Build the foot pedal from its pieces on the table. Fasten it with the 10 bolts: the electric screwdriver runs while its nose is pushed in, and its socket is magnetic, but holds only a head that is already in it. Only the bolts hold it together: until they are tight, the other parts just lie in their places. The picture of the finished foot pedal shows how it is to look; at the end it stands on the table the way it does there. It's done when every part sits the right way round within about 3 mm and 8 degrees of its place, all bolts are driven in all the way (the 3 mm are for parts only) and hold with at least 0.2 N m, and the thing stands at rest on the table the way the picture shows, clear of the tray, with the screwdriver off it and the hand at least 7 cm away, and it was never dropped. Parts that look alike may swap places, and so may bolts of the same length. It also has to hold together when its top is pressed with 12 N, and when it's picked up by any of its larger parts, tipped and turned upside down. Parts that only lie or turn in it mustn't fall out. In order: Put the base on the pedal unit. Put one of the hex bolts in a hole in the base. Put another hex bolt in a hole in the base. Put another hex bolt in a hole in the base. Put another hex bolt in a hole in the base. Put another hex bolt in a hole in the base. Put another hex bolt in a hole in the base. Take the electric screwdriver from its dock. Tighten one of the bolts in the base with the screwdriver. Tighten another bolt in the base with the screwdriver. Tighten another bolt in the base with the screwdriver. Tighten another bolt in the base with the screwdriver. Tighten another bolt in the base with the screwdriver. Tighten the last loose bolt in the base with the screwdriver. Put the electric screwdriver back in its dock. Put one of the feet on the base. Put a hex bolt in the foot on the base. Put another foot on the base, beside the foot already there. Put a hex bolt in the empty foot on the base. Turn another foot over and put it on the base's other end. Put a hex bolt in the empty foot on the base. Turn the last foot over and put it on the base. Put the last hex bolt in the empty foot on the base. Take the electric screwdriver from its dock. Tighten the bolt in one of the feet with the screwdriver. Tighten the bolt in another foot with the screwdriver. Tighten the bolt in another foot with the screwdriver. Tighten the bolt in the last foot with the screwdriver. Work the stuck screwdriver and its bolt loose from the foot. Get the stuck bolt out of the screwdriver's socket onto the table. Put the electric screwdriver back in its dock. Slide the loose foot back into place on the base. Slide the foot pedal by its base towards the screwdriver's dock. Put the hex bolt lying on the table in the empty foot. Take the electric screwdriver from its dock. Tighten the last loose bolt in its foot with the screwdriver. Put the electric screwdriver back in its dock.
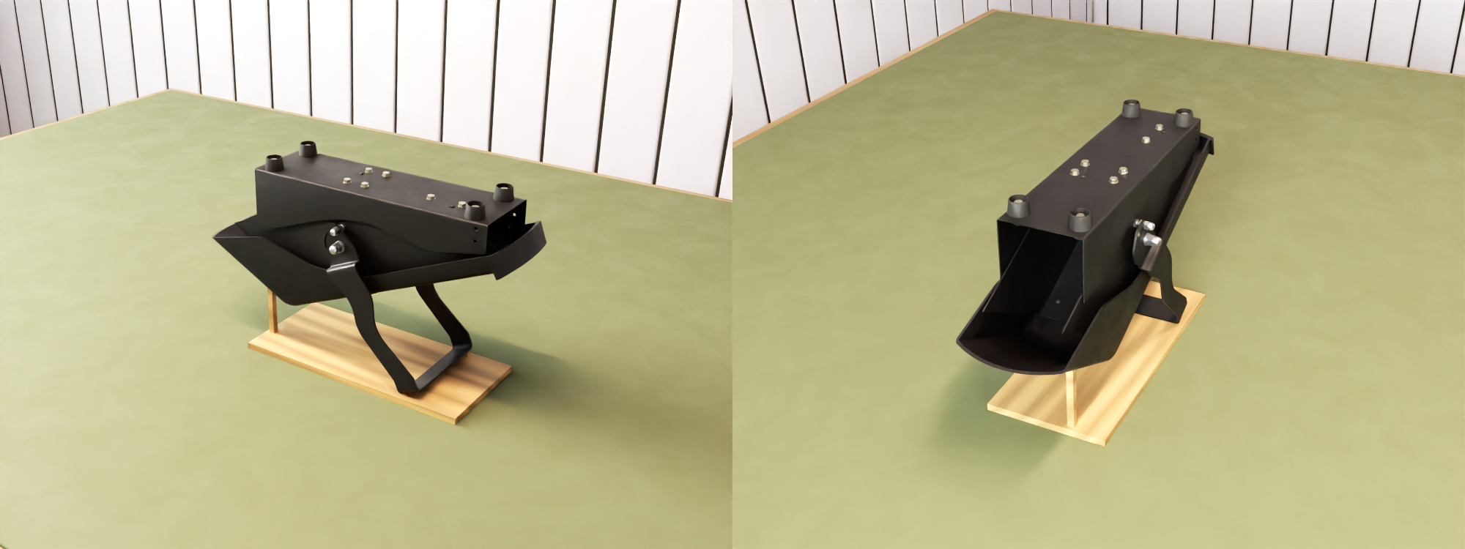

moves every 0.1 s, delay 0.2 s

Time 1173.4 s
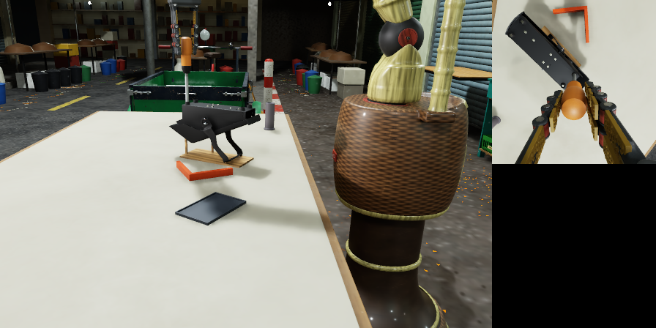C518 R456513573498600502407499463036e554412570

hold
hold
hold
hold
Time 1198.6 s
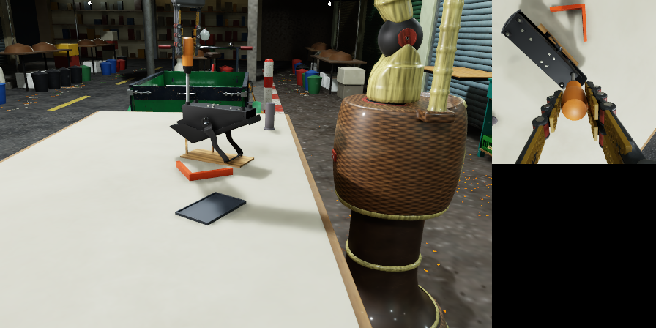C518 R457513572493600504407495463036e559409569

hold
hold
hold
hold
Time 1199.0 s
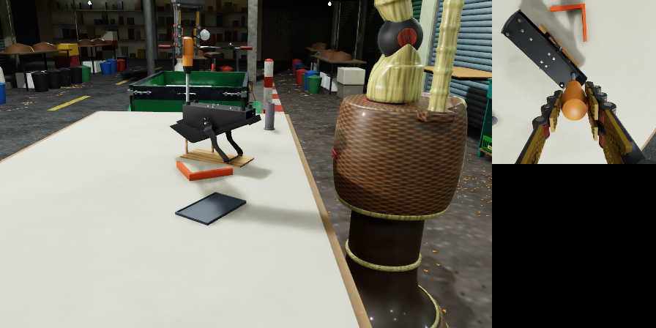C518 R457513572493600504407495463036e559409569

hold
hold
R510519498
R511520498500500498500
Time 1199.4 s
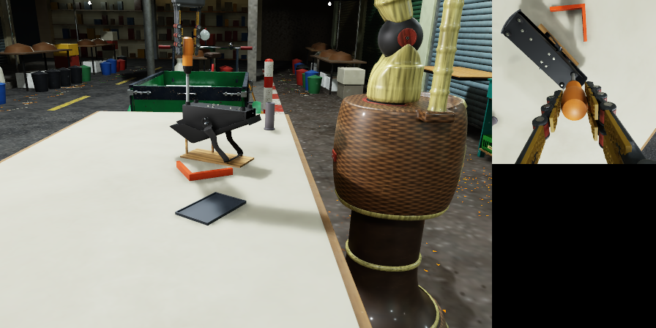C518 R457513572493600504407495463036e559409569

R512521497
R512521497501500498500
hold
hold
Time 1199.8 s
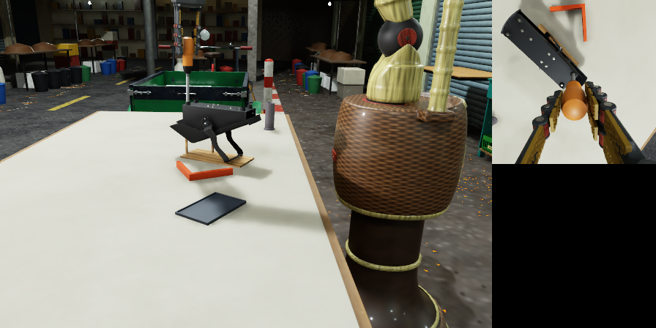C518 R457513572493600504407495463036e559409569

hold
hold
hold
hold
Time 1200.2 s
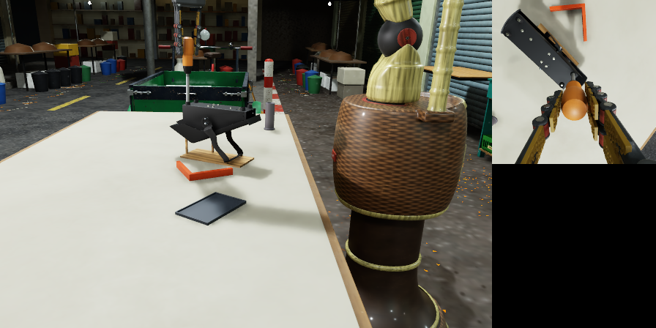C518 R457513572493600504407495463036e559409569

hold
hold
hold
hold
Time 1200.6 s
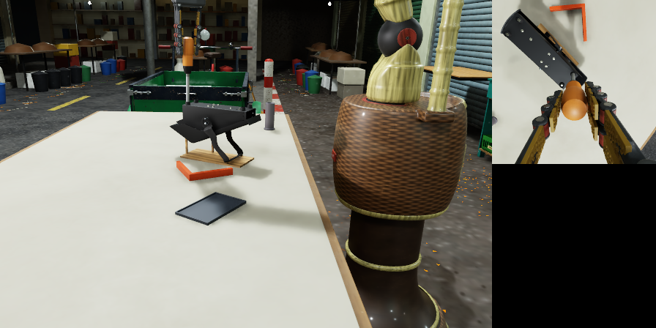C518 R457513572493600504407495463036e559409569

hold
hold
hold
hold
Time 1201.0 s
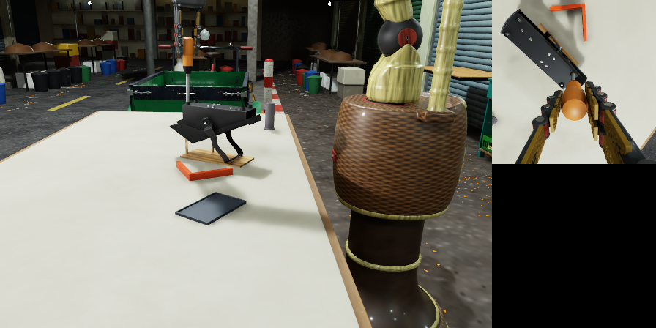C518 R457513572493600504407495463036e559409569

hold
hold
hold
hold
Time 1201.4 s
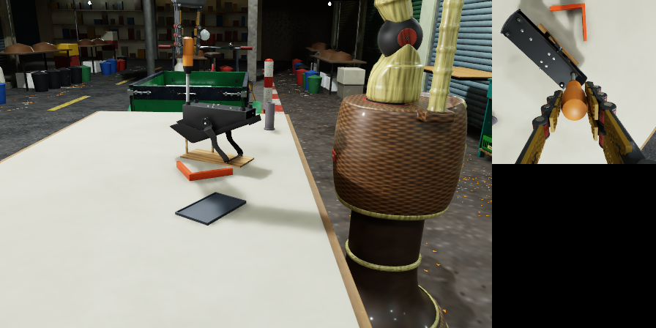C518 R457513572493600504407495463036e559409569

hold
hold
hold
hold
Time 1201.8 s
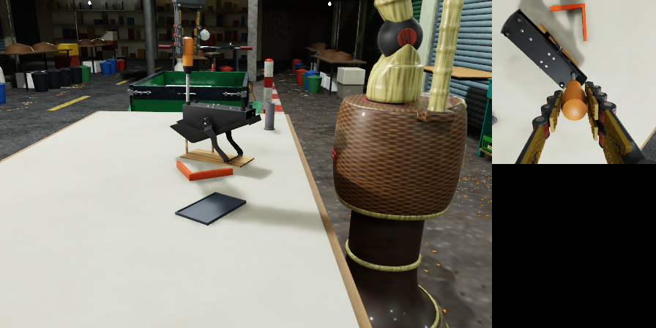C518 R457513572493600504407495463036e559409569

hold
hold
hold
hold
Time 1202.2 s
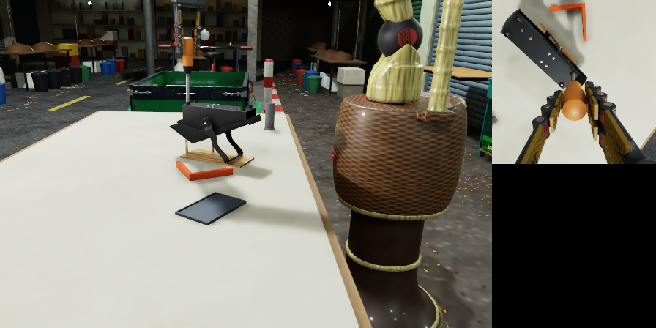C518 R457513572493600504407495463036e559409569

hold
hold
hold
hold
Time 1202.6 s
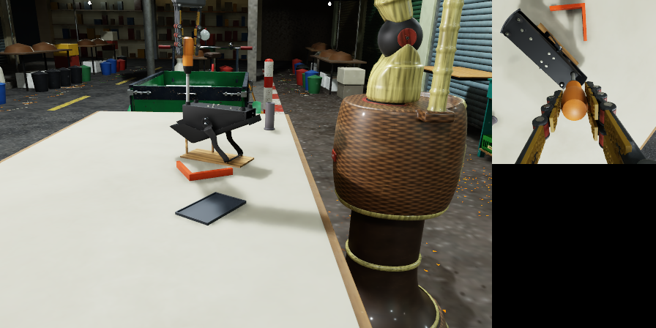C518 R457513572493600504407495463036e559409569

hold
hold
hold
hold
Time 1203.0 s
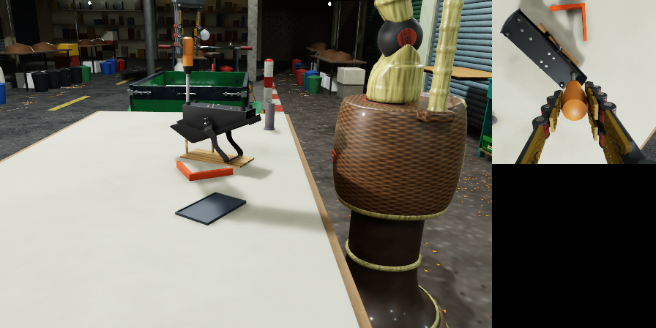C518 R457513572493600504407495463036e559409569

hold
hold
hold
hold
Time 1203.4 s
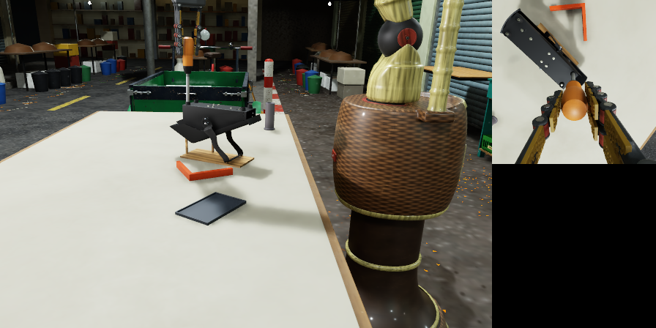C518 R457513572493600504407495463036e559409569

hold
hold
hold
hold
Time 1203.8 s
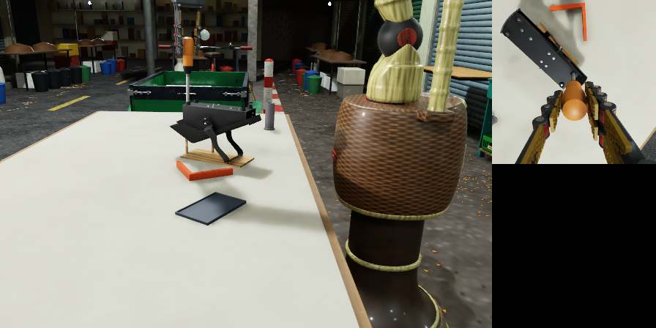C518 R457513572493600504407495463036e559409569

hold
hold
hold
hold
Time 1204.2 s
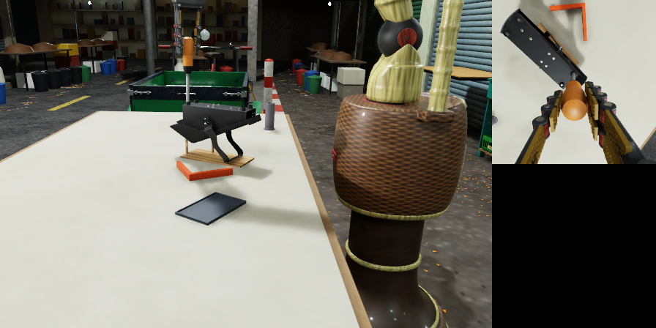C518 R457513572493600504407495463036e559409569

hold
hold
hold
hold
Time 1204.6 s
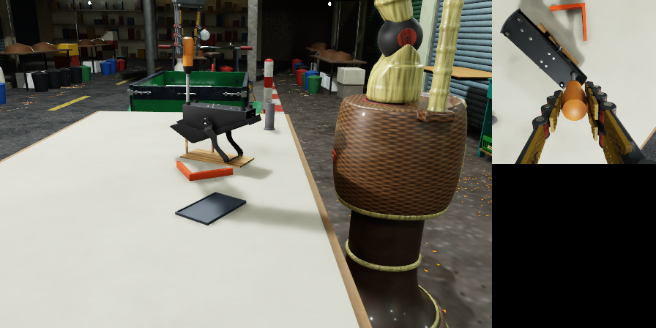C518 R457513572493600504407495463036e559409569

hold
hold
hold
hold
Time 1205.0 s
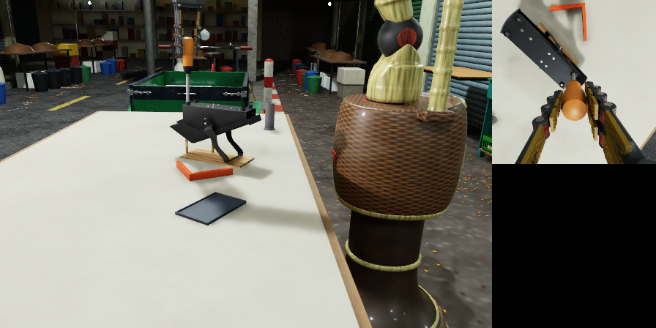C518 R457513572493600504407495463036e559409569

hold
hold
hold
hold
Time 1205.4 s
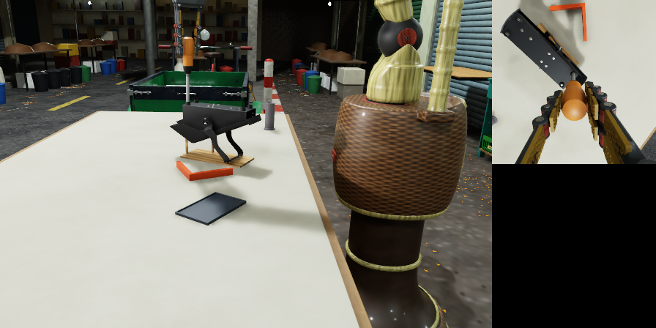C518 R457513572493600504407495463036e559409569

hold
hold
hold
R511522498
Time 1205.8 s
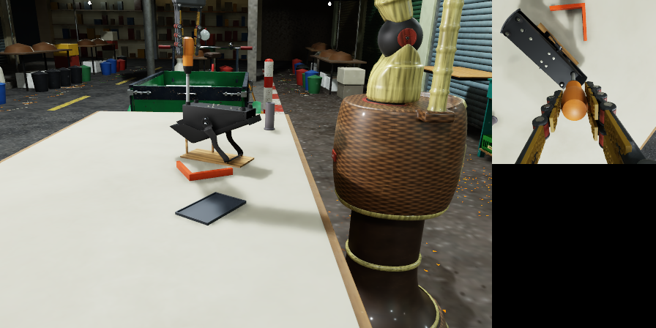C518 R457513572493600504407495463036e559409569

R512523498500500498500
R512524497
R513525497
hold
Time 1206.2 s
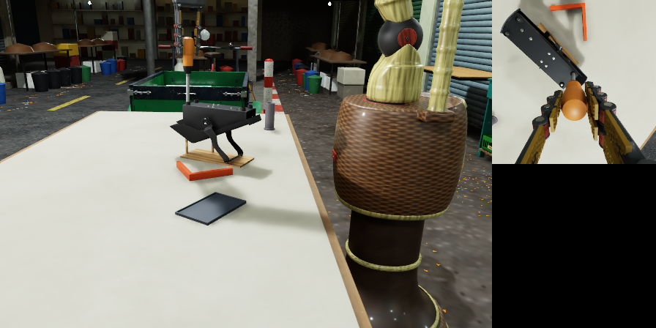C518 R458513572492600504407495463036e559409569

hold
hold
hold
hold
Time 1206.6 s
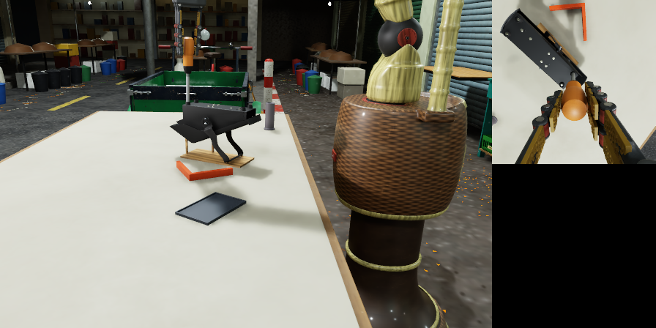C518 R458513572492600504407494463036e560409569

hold
hold
hold
hold
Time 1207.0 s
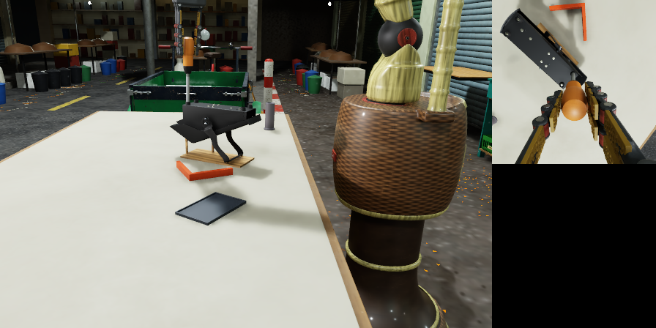C518 R458513572492600504407494463036e560409569

hold
hold
hold
hold
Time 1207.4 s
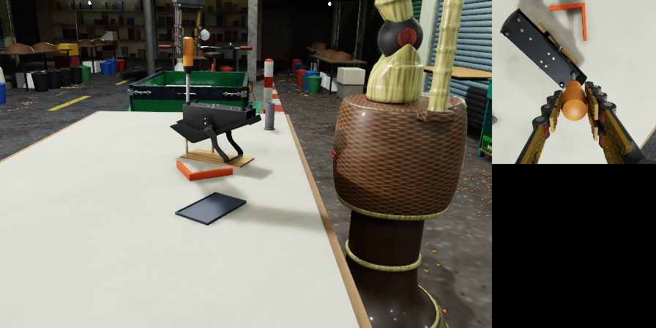C518 R458513572492600504407494463036e560409569

hold
hold
hold
hold
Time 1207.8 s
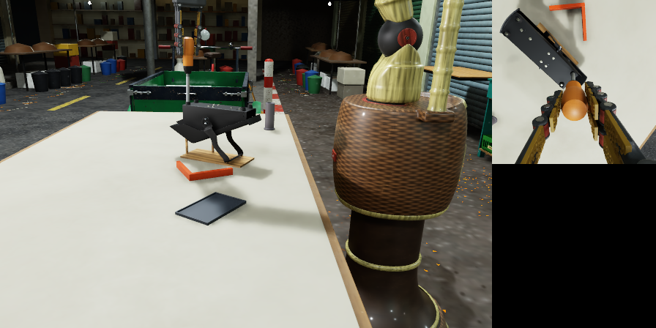C518 R458513572492600505407494463036e560409569

hold
hold
hold
hold
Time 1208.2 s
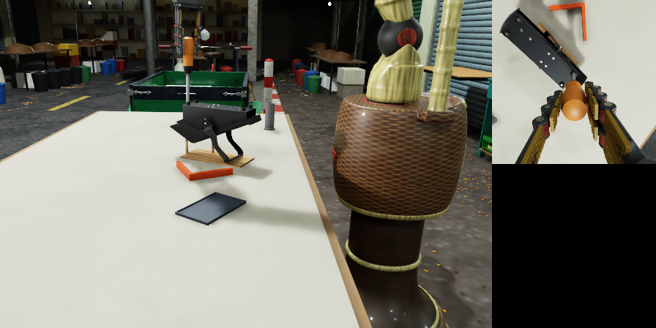C518 R458513572492600505407494463036e560408569

hold
hold
R513526497500500498500
hold
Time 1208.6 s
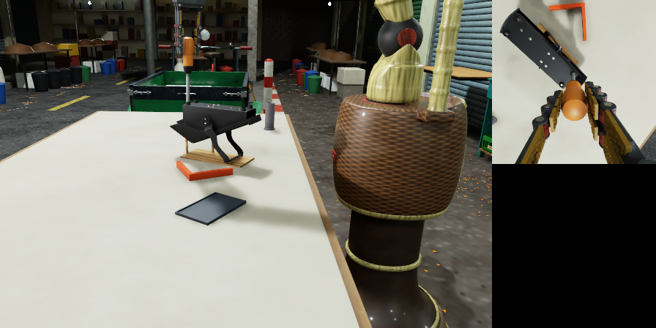C518 R458513572492600505407494463036e560409569

R514527497
hold
R514528496
hold
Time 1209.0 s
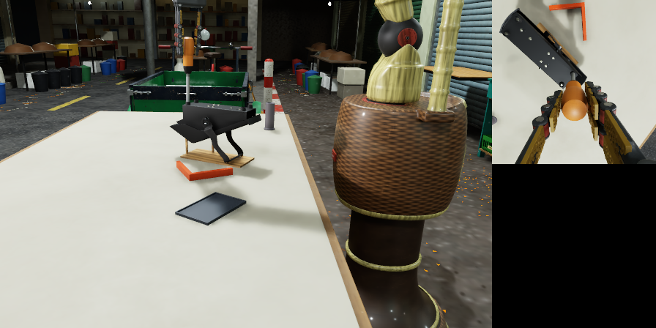C518 R458513572492600505407494463036e560408569

R514528496500500498500
hold
hold
hold
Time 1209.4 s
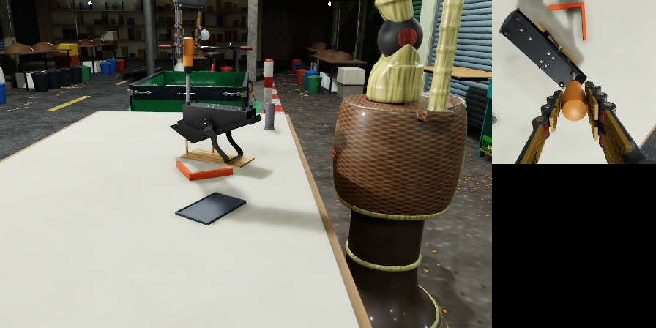C518 R458513572491600505407494463036e560408569

hold
hold
hold
hold
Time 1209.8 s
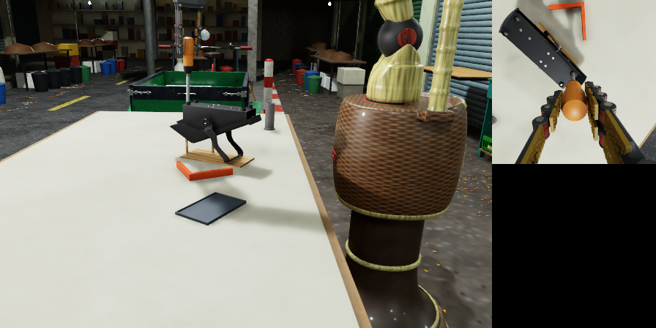C518 R458513572491599505407494463036e560408569

hold
hold
hold
hold
